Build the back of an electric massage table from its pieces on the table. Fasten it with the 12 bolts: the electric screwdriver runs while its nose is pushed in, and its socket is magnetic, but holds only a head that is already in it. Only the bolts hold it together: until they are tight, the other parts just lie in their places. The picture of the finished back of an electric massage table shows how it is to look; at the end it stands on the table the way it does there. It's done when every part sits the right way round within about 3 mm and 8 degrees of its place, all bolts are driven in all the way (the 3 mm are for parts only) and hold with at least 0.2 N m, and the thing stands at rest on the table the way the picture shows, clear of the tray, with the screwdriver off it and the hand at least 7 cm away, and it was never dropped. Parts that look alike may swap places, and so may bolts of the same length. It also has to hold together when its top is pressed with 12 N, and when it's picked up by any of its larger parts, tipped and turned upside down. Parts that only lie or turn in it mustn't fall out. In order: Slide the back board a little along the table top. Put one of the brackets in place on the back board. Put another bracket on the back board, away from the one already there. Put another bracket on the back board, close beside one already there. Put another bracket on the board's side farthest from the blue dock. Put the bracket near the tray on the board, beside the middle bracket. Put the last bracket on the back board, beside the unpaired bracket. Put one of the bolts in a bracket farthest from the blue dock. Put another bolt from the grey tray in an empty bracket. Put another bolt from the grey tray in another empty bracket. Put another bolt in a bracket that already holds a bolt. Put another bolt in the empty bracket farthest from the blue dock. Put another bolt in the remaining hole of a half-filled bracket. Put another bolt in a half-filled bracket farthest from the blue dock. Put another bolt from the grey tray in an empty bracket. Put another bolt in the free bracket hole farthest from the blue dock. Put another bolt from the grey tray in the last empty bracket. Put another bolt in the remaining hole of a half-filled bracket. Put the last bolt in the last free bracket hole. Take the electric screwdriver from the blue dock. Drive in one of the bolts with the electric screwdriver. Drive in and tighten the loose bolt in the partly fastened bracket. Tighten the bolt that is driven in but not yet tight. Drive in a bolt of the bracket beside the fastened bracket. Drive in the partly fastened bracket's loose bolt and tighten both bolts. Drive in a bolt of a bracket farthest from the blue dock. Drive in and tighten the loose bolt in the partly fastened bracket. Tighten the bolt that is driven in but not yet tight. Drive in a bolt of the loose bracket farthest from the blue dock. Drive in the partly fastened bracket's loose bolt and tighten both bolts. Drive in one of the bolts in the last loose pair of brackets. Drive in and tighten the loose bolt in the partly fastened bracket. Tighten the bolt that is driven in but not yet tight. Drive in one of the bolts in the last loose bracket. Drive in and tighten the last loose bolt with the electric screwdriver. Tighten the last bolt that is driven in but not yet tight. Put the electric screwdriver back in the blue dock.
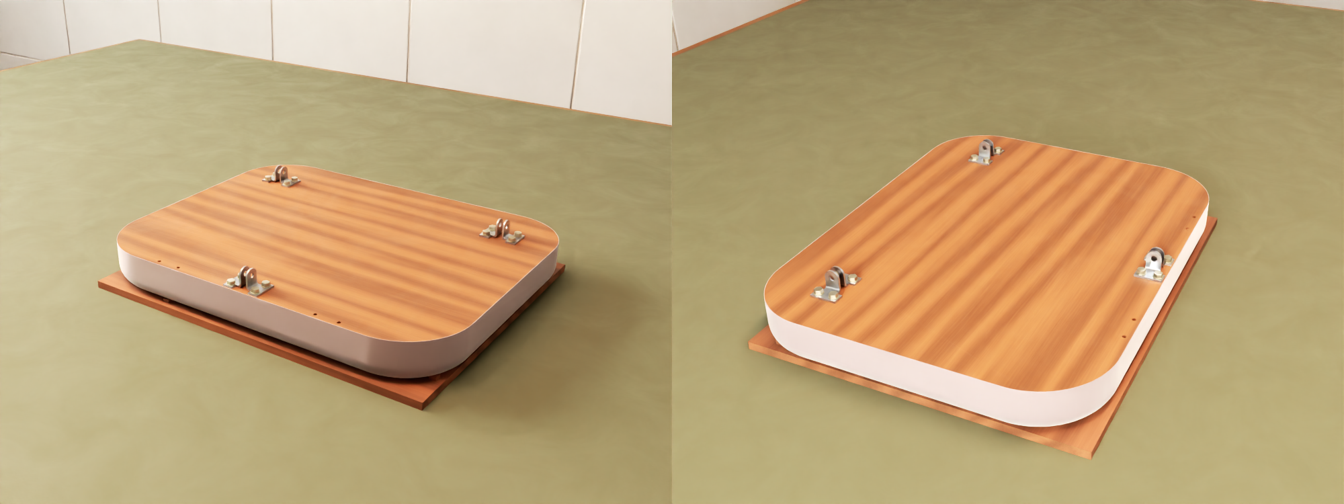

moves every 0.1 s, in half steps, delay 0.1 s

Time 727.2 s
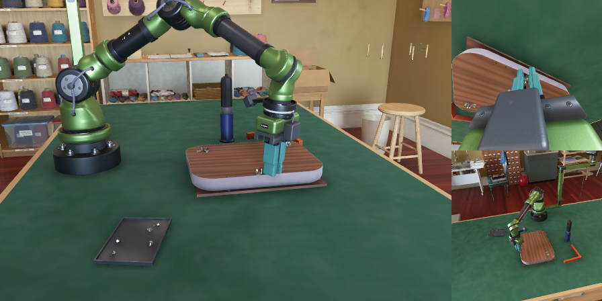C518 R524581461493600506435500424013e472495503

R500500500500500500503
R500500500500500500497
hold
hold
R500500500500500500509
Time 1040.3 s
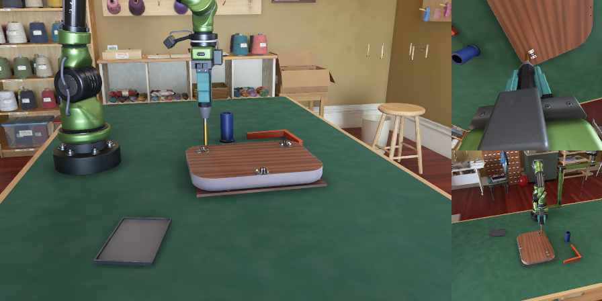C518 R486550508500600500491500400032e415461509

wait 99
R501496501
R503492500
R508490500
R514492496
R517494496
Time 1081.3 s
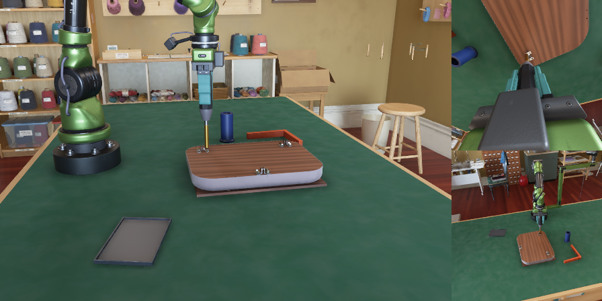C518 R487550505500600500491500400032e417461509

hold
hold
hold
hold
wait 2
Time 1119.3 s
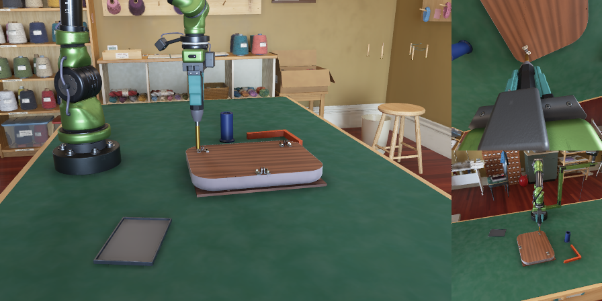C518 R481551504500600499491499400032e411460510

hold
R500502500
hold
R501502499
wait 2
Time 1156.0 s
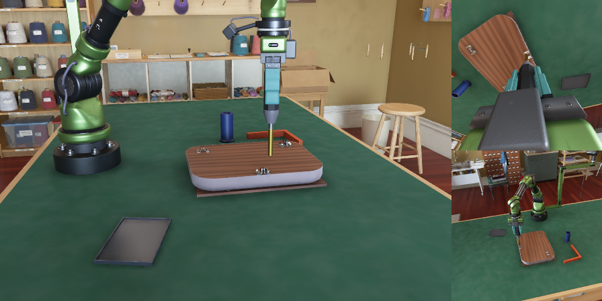C518 R523543463500600500491500400032e450476490

R494524500
R497520500
R497510497
R498506496
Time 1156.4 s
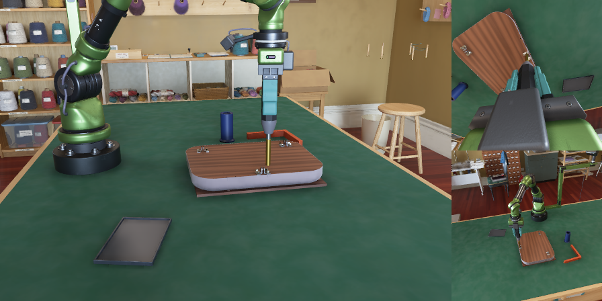C518 R522548463501600500491500400032e450476489

R500506497
R500506500
R500504500
R500502500
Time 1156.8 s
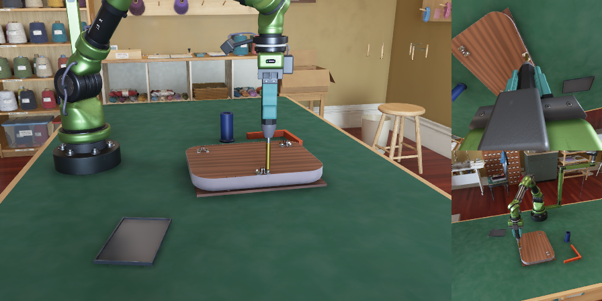C518 R522550462500600500491500400032e451477489

R500502500
R500502500
hold
R500500500
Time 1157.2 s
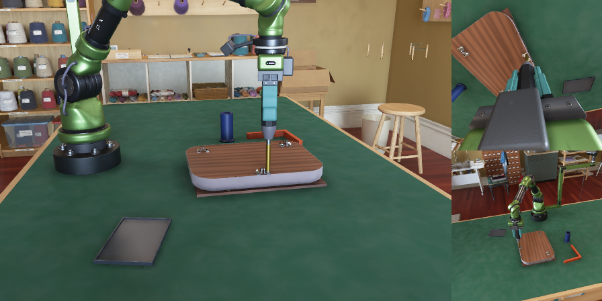C518 R522551462501600500491500400032e451477489

R500500500
R500502500
hold
R501502501
hold
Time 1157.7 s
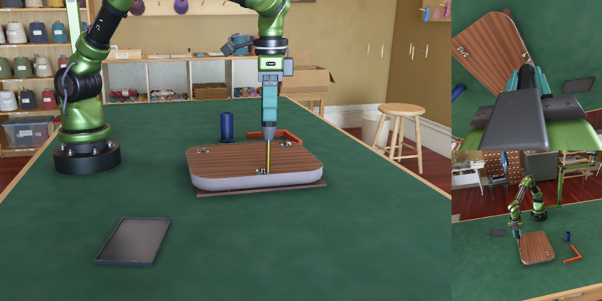C518 R522551462500600500491500400032e451477489

hold
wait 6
R499504499
hold
hold
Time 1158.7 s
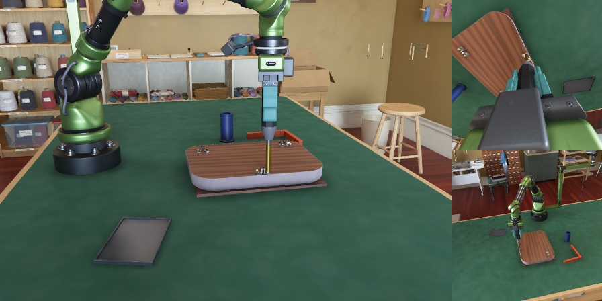C518 R522551462501600500491500400032e451477489

hold
R499506499
hold
R499508499
hold
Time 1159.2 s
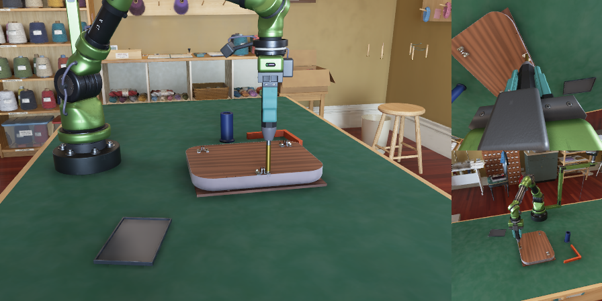C518 R522551462501600500491500400032e451477489

R500504500
R500502500
R500500500
hold
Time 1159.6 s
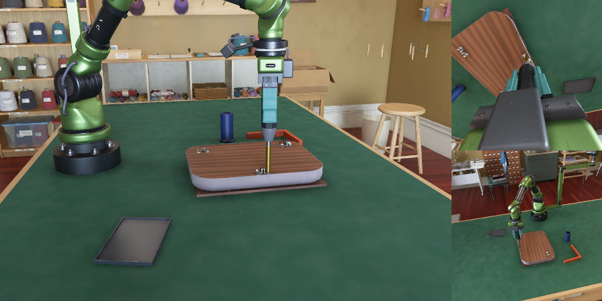C518 R522551462501600500491500400032e451477489

R500498500
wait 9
R500500500
hold
R500504500
R500506500
R500508500
R500508500
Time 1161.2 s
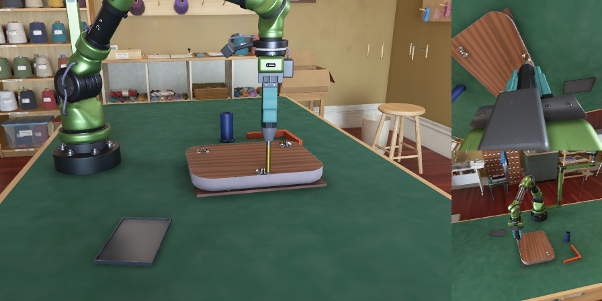C518 R522551462500600500491500400032e451477489

R500508500
hold
hold
hold
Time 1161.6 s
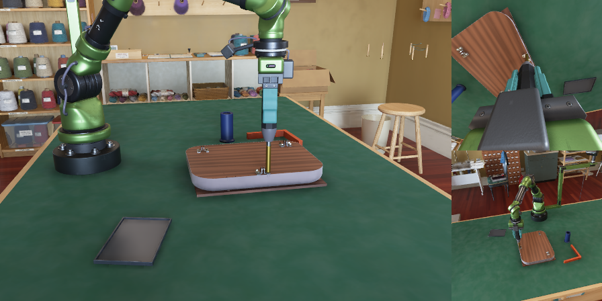C518 R522552462500600500491500400032e451477489

hold
hold
R500508500
hold
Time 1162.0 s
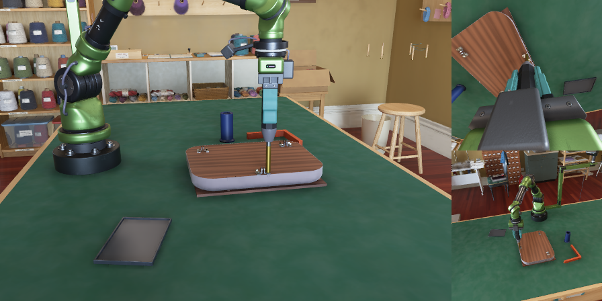C518 R522552462500600500491500400032e451477489

hold
hold
hold
hold
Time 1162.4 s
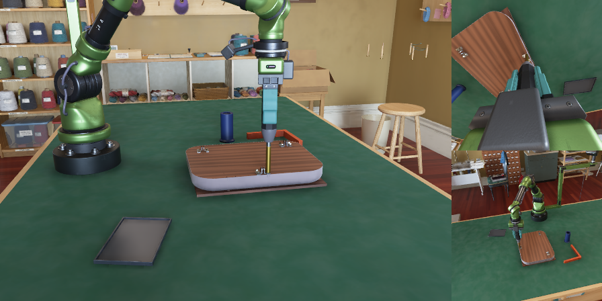C518 R522552462500600500491500400032e451477489

hold
hold
R500502500
R500500497
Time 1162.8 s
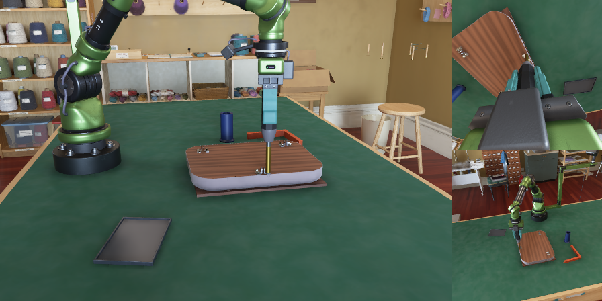C518 R522552462500600500491500400032e451477489

R500498497
R499498499
hold
hold
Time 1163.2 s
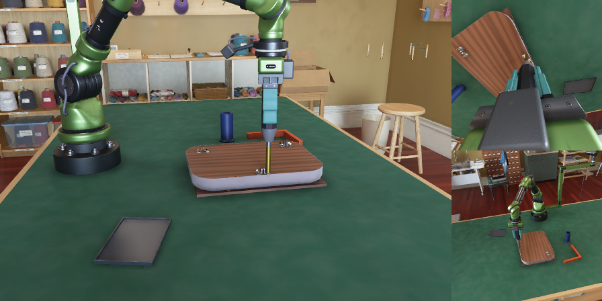C518 R522552462501600500491500400032e451477489

hold
hold
hold
hold
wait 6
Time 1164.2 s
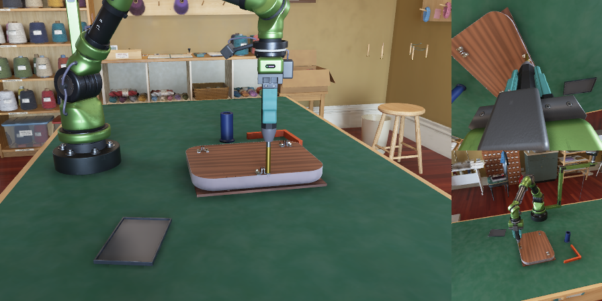C518 R522552462501600500491500400032e451477489

hold
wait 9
R500496500
R500492500
R500488500
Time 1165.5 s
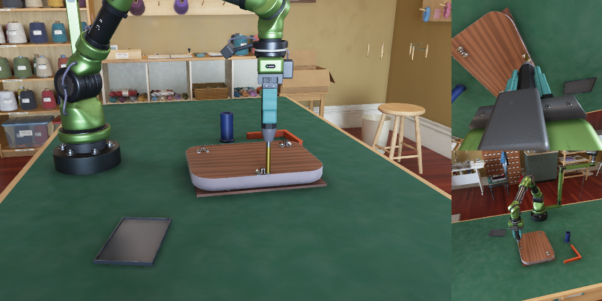C518 R522552462501600500491500400032e451477489

R499486499
R497490503
R499494507
R499498510
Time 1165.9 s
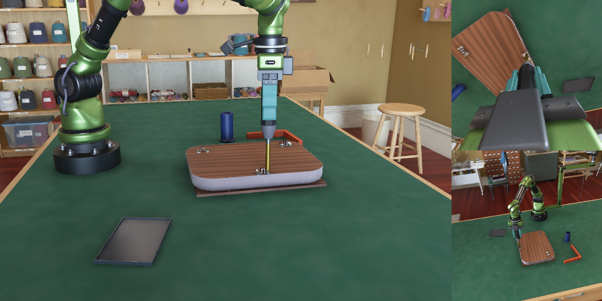C518 R522550462501600500491500400032e450476489

R499500513
R498498514
R498498511
R499498507
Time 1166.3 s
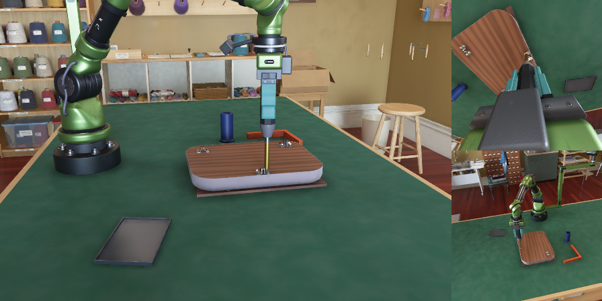C518 R522550465501600500491500400032e450476491

hold
hold
R499500499
R499502499
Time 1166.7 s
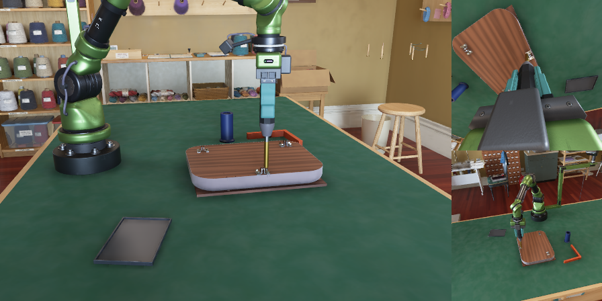C518 R522550465500600500491500400032e450476491

hold
R501500499
R501502499
hold
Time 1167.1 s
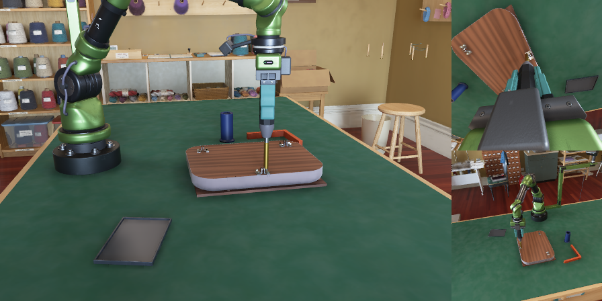C518 R522551465501600500491500400032e450476490

R500500500
R500502500
hold
R500504500
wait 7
R501504499
hold
R503504497
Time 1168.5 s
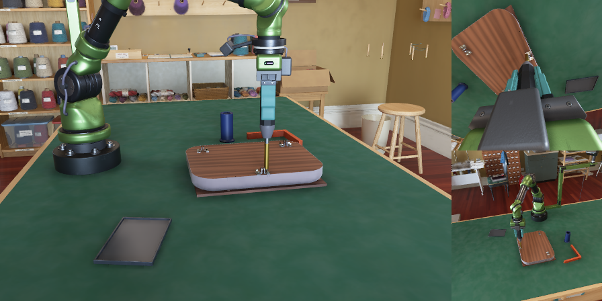C518 R522551465500600500491500400032e450476490

hold
R499504499
R499502499
R499506499
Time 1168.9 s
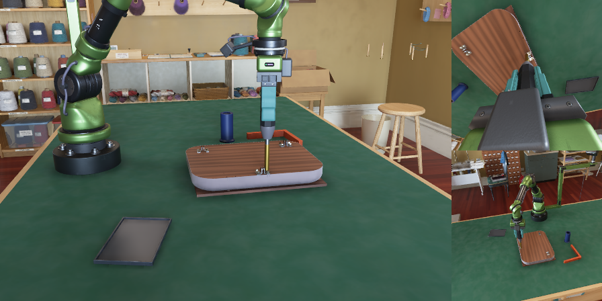C518 R522551465501600501491501400032e450476490

hold
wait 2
R500500500
R499498501
R497498500
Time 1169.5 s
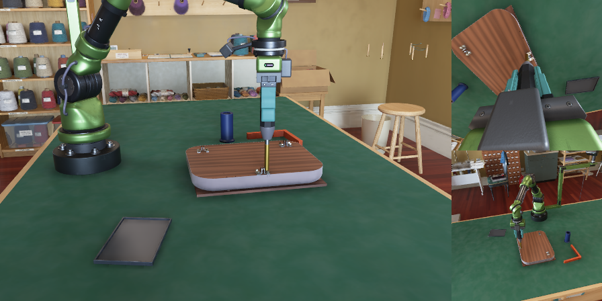C518 R522551465501600501491501400032e450476490

hold
hold
hold
hold
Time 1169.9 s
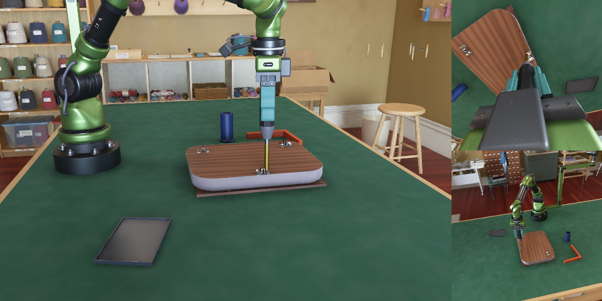C518 R522551465501600500491500400032e450476490

hold
hold
hold
hold
hold
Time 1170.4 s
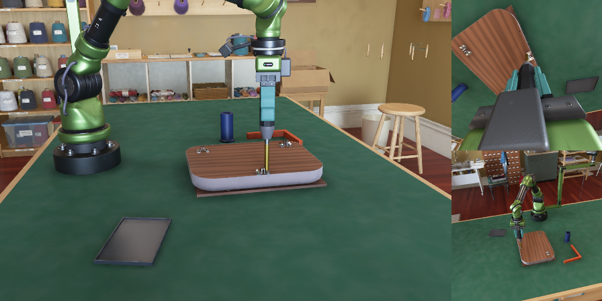C518 R522551465501600500491500400032e450476490

Re500502494
R500500500
R500504500
R500506500
R500508500
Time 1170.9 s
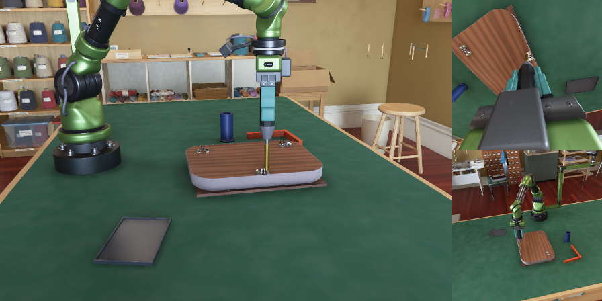C518 R522551465501600500491500400032e450476490

R500510500
hold
R500508500
hold
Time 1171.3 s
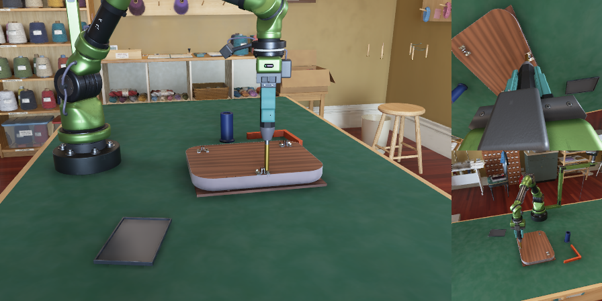C518 R522552465501600500491500400032e450476489

R500508500
hold
R499508501
hold
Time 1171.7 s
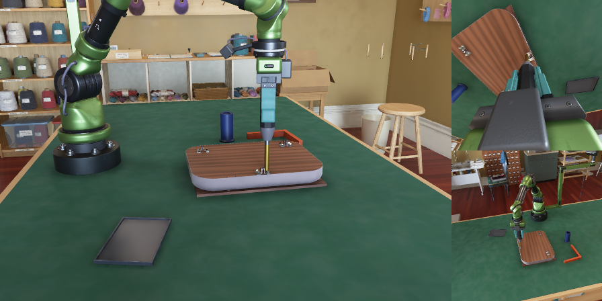C518 R522552465501600500491500400032e450476489

R501508501
hold
hold
R500508500
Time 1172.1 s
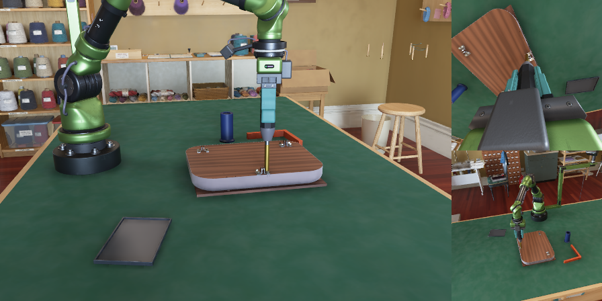C518 R522552465500600500491500400032e450476490

R499508499
hold
R499508499
hold
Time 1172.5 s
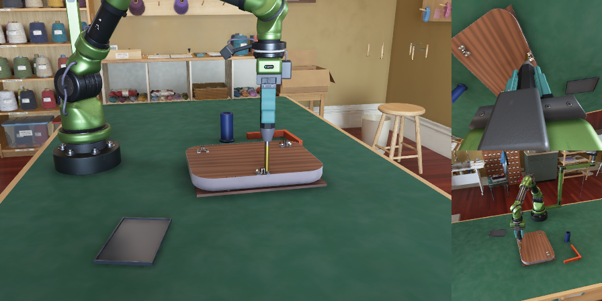C518 R522552465501600500491500400032e450476489

hold
R500508500
hold
hold
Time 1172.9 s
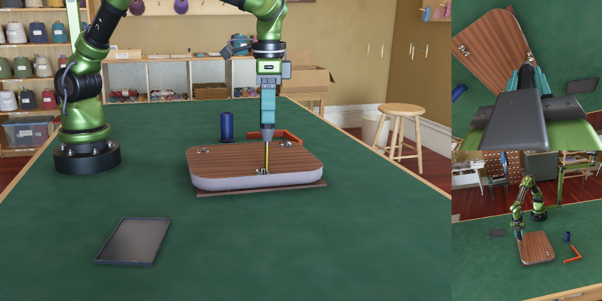C518 R522553465501600500491500400032e450476489

hold
hold
hold
hold
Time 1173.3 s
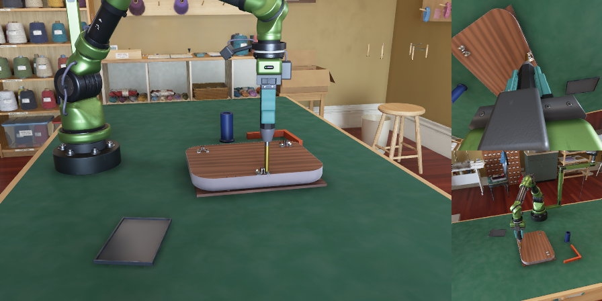C518 R522553465501600500491500400032e450476489

hold
hold
hold
hold
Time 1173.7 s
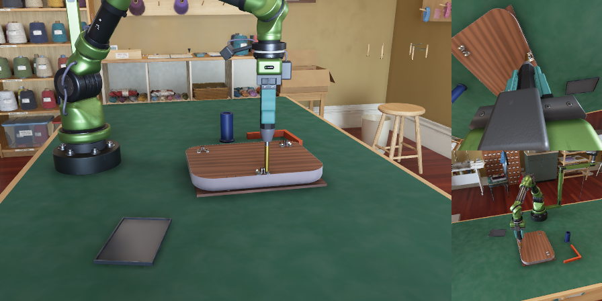C518 R522553465500600500491500400032e450476489

hold
hold
hold
hold
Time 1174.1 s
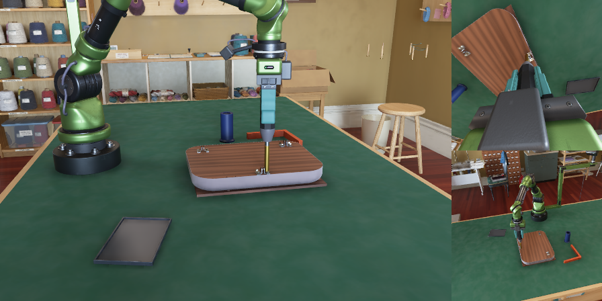C518 R522553465500600500491500400032e450476489

hold
hold
hold
R499504499
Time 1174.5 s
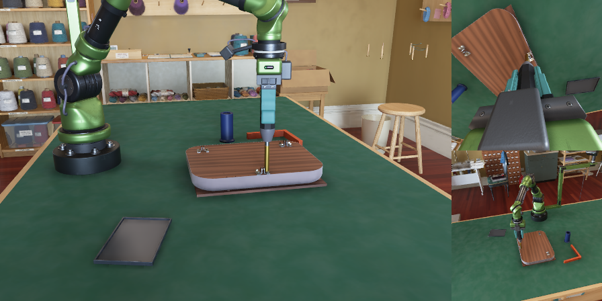C518 R522553465501600500491500400032e450476489

R500500500
R499500501
R499500501
hold
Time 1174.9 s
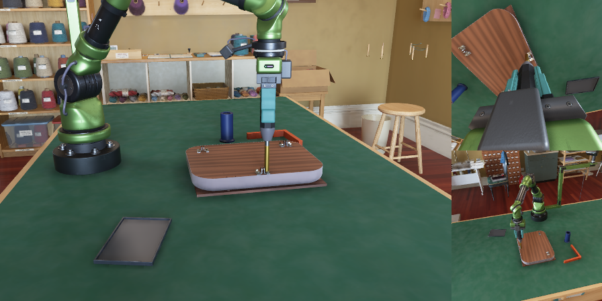C518 R522552465501600500491500400032e450476490

hold
hold
hold
hold
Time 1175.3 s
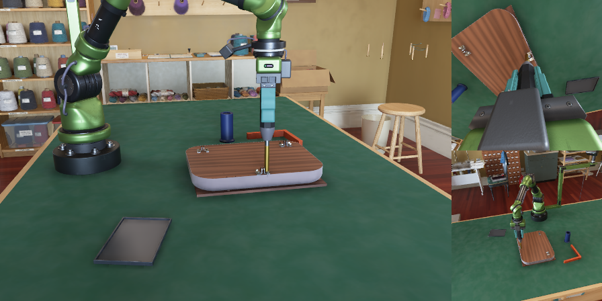C518 R522552465501600500491500400032e450476490

hold
hold
hold
hold
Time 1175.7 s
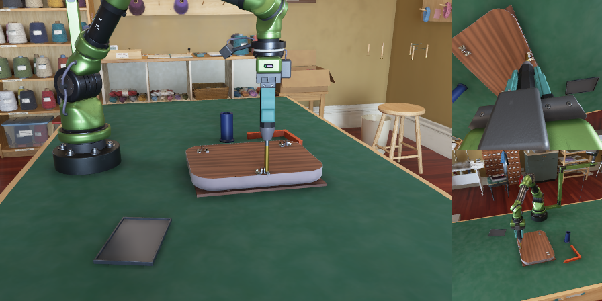C518 R522552465501600500491500400032e450476490

R499498499
R497496500
R497490500
R499486499
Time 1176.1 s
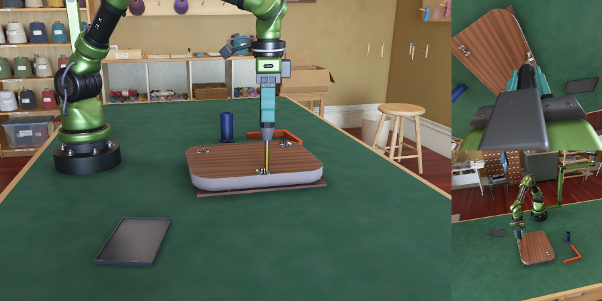C518 R522552465501600500491500400032e449476490

R500484497
R503492497
R504498493
R504498490
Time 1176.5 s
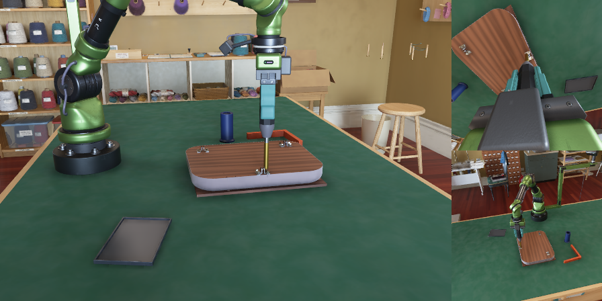C518 R522550465500600500491500400032e450476489

R502498489
R501498490
hold
R500500500
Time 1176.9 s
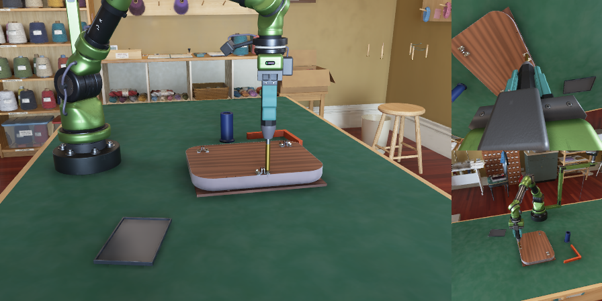C518 R522550462500600500491500400032e450477489

hold
R501502501
hold
R500502500
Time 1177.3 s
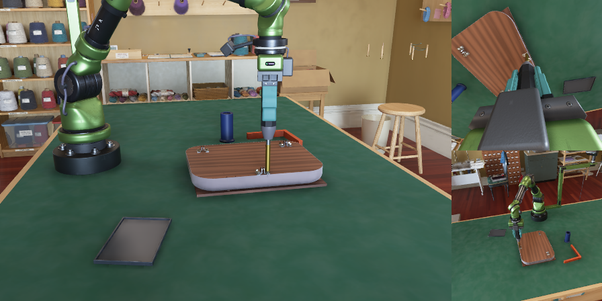C518 R522551462500600500491500400032e451477489

hold
hold
R500502500
R499504499
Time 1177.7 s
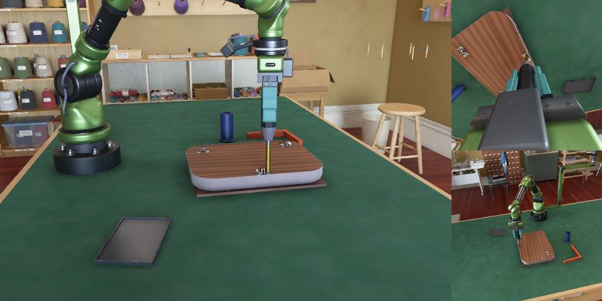C518 R522551462501600500491500400032e450477489

R499508499
R500510500
R500510500
R500510500
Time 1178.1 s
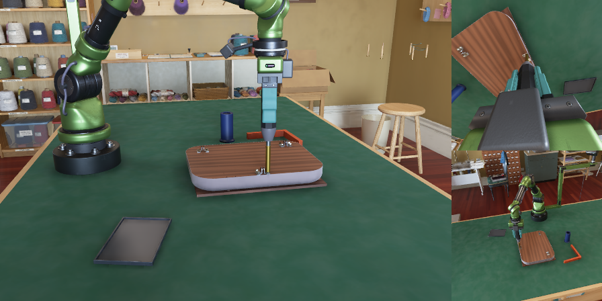C518 R522552462501600500491500400032e451477488

R499510501
hold
hold
R500508500
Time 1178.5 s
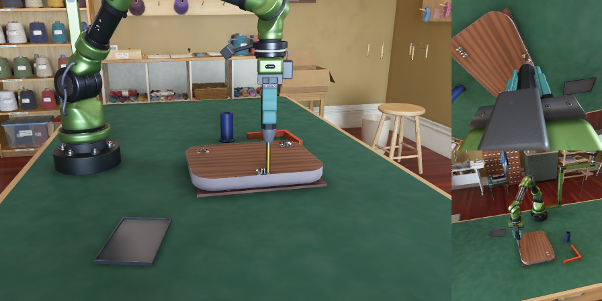C518 R522552462501600500491500400032e451477489

hold
hold
R499508501
hold
